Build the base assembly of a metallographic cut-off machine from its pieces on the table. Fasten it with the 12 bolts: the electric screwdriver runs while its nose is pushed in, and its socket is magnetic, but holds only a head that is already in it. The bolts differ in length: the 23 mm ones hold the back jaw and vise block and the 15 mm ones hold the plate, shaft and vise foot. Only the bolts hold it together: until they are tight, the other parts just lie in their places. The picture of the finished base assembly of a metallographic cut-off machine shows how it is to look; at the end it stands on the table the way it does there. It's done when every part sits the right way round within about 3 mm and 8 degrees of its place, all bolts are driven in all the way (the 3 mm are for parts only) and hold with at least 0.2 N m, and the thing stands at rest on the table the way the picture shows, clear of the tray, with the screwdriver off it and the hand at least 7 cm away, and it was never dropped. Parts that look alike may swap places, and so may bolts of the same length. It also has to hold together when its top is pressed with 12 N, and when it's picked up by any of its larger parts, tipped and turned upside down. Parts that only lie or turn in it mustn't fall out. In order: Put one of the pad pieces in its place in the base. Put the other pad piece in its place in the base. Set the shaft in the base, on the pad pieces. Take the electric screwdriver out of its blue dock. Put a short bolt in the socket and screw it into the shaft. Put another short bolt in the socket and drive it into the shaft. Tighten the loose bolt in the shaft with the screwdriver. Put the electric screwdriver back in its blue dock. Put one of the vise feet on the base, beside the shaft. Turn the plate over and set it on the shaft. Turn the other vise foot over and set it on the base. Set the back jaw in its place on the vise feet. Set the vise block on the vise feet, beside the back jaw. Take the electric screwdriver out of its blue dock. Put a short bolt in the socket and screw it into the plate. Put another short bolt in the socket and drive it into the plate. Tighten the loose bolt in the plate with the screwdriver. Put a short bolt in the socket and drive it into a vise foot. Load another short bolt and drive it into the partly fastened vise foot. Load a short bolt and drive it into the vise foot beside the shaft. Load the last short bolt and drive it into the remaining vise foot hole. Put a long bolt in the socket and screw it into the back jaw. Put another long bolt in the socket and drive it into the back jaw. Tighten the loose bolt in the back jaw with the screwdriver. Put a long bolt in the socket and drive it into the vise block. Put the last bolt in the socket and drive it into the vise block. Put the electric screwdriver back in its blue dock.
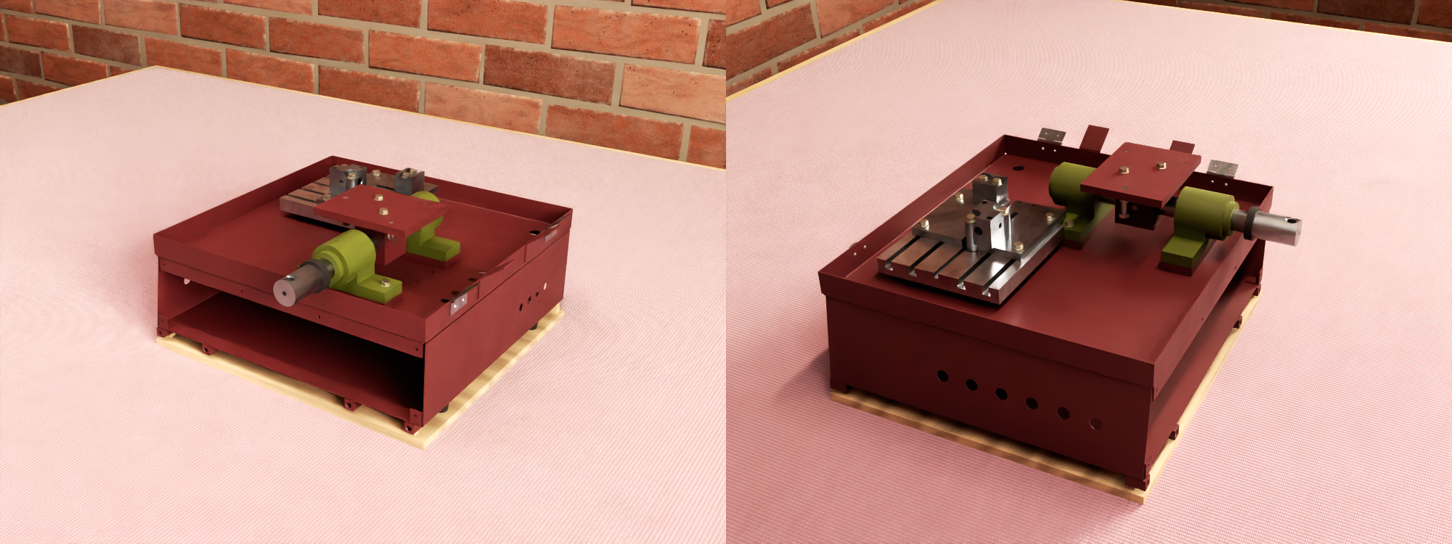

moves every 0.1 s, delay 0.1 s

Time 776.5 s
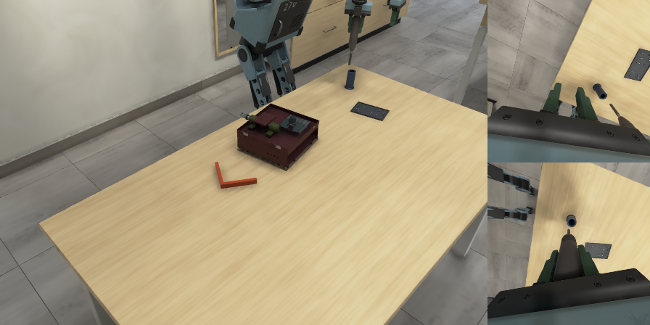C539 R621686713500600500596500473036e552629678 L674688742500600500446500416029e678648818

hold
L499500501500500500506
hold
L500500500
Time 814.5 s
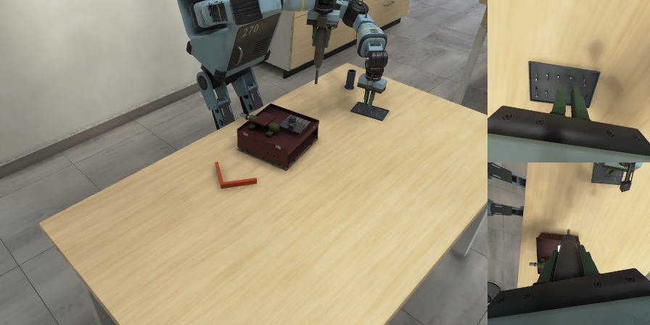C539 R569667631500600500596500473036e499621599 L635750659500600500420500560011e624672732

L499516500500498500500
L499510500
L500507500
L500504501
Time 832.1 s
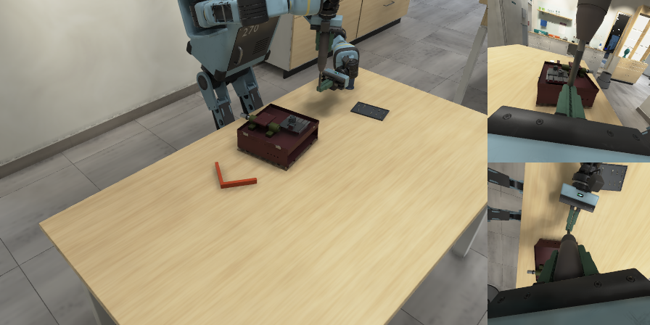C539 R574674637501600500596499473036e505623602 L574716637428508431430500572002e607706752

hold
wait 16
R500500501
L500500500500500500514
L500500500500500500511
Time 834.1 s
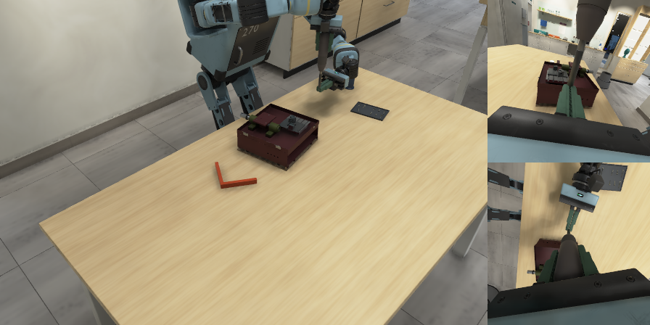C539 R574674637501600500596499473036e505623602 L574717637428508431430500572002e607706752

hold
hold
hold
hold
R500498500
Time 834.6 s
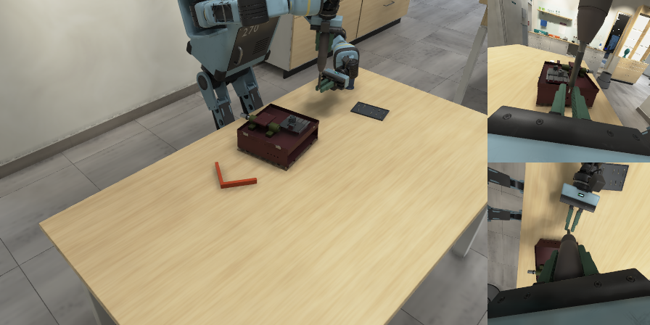C539 R574674637500600500596500473036e505623602 L574716637428508431430500572013e607706752

R500495499
R500492499
R500489500
R501487500
R501485500e499490504
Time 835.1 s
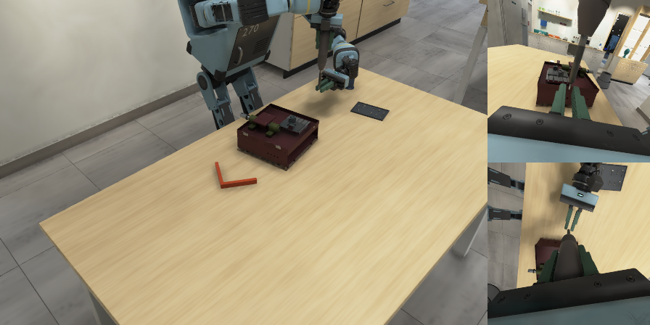C539 R574672637500600500596500473036e505622602 L574716637428508431430500572013e607706752

R500486500 Le502498501
R500490500
R500498500
Re499493502
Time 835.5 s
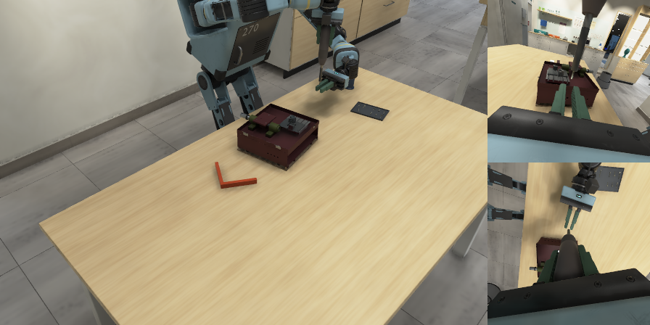C539 R574668637500600500596500473036e505621603 L573718637428509431431499572013e607706752

hold
hold
hold
hold
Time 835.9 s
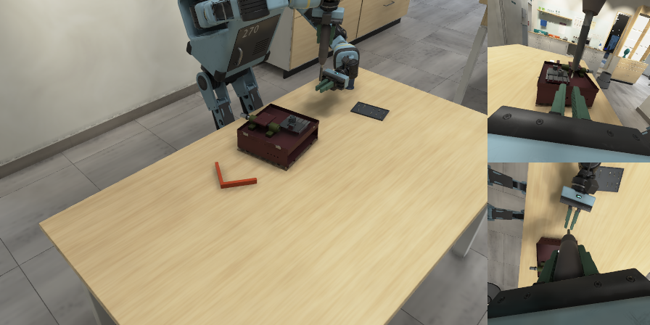C539 R574667637500600500596500473036e505619604 L574716637428508431430500572013e608706752

hold
hold
hold
hold
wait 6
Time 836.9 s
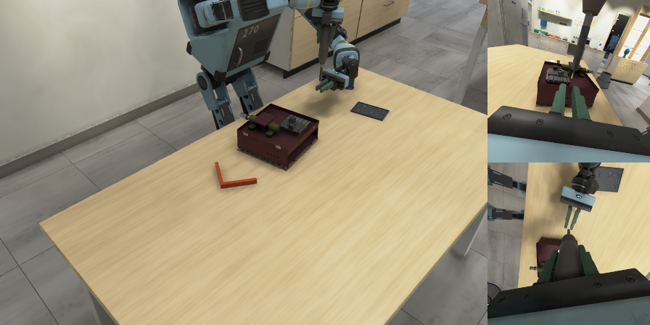C539 R574667637500600500596500473036e505619604 L574717637428508431430500572013e608706752

hold
hold
hold
hold
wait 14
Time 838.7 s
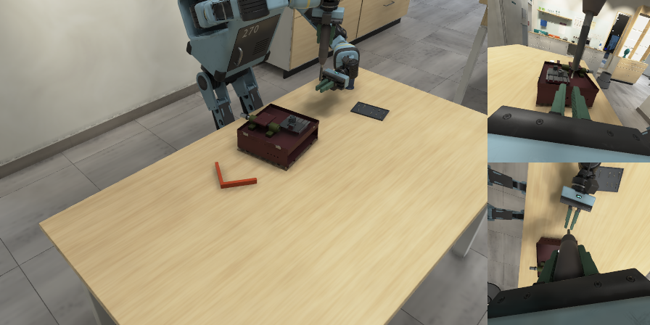C539 R574667637500600500596500473036e505619604 L574717637428508431430500572013e608706752

hold
hold
hold
hold
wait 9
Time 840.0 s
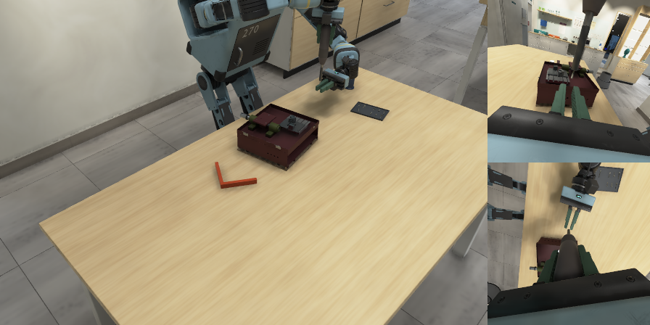C539 R574667637500600500596500473036e505619604 L574717637428508431430500572013e608706752

hold
hold
hold
hold
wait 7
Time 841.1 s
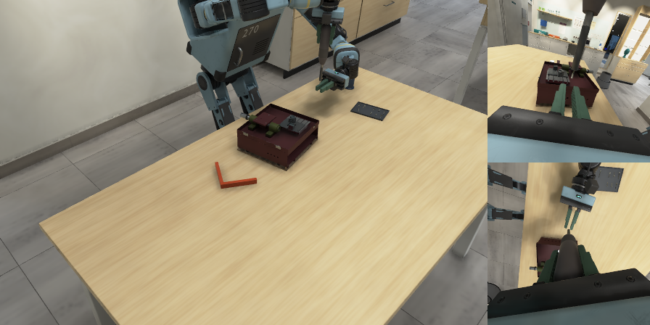C539 R574667637500600500596500473036e505619604 L574717637428508431430500572013e608706752

hold
hold
hold
hold
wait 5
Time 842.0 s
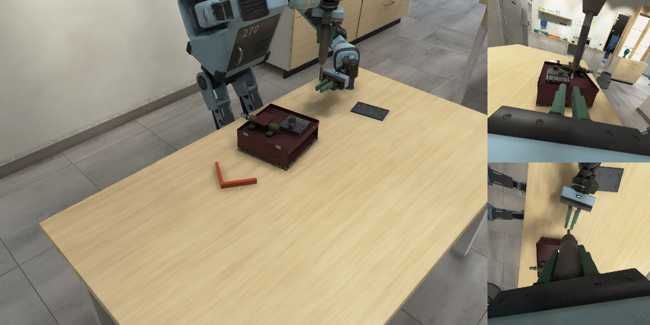C539 R574667637500600500596500473036e505619604 L574717637428508431430500572013e608706752

R498498499 L502500501
R491499494 L509501505502500499500
R483499486 L519503509506500496500
R473499477 L528512509513500490500
R466500471 L534521509520499485500
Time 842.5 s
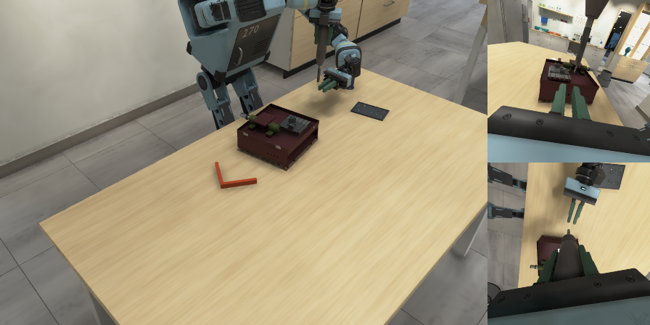C539 R571667634500600500596500473036e501620601 L578717639429513431430498572013e610704754

R461502468e457504478 L540524510524498482500
R459504468 L544524512525498481500
R458504470 L546523512524497481500
R458504470e454507486 L546523513524496481500
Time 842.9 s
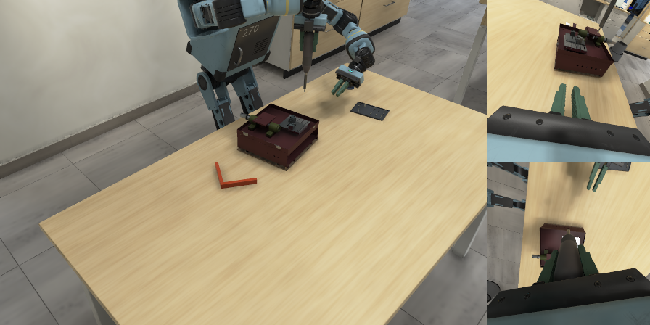C539 R554668621501600500596499473036e483622591 L595727643438551440428493569013e621689752

R459501469 L546521512524496480500e510471482
R458500468 L546521513524496480500
R460500468 L546519512523495480500
R462502469 L544522513524495480500
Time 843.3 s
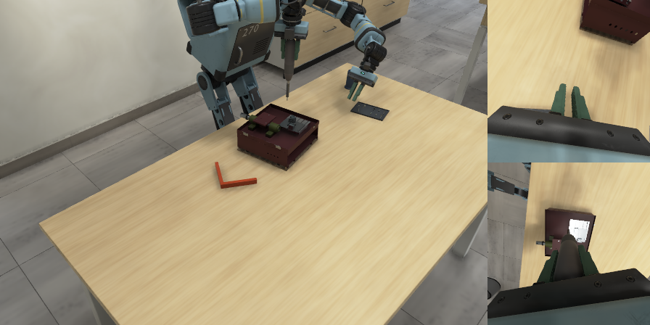C539 R536669607501600500596499473036e462625587 L615736649461584462421491561013e625677745

R469500475 L544518512522495479500
R476499482 L541515511519496481500
R484501488 L533511509515497485500
R492503493 L522507506510498489500
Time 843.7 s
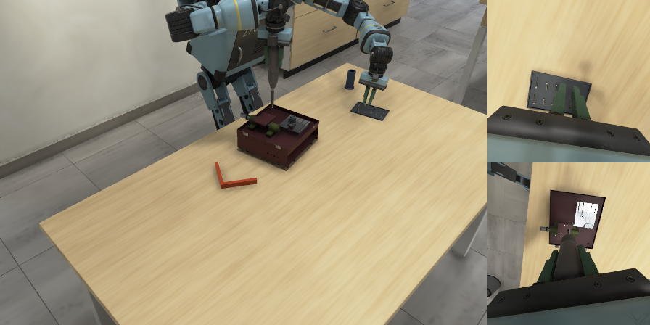C539 R522671596500600500596500473036e447630586 L634745654489599490415496553013e624671733

R497504497 L510504503505499494500
R499503499
hold
R500500501
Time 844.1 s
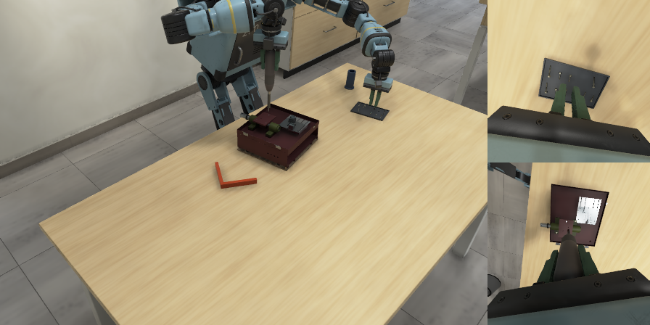C539 R520672594500600500596500473036e445631586 L640746656500600499414500551013e623670729

hold
hold
hold
hold
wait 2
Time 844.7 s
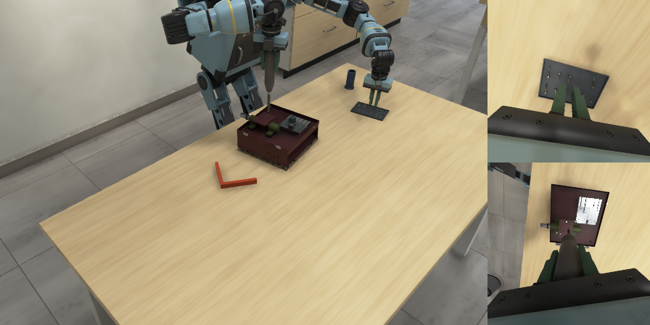C539 R520673594500600500596500473036e445632586 L640746656500600499414500551013e623670729

hold
hold
L500500500
hold
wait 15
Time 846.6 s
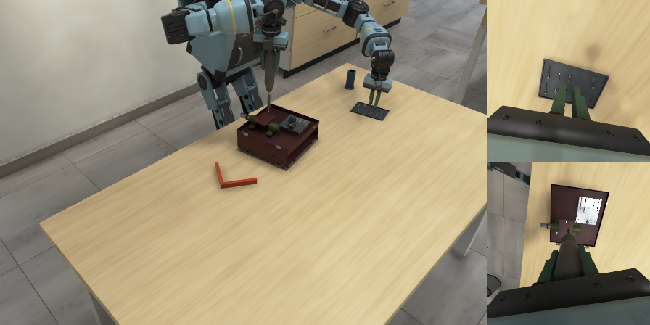C539 R520673594500600500596500473036e445632586 L640746656500600499414500551013e623670729

hold
hold
hold
hold
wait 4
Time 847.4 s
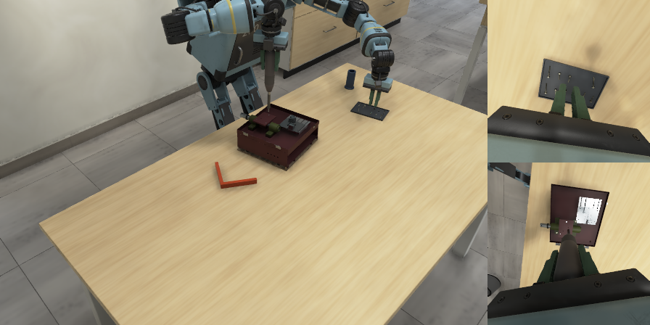C539 R520673594500600500596500473036e445632586 L640746656500600499414500551013e623670729

hold
hold
hold
hold
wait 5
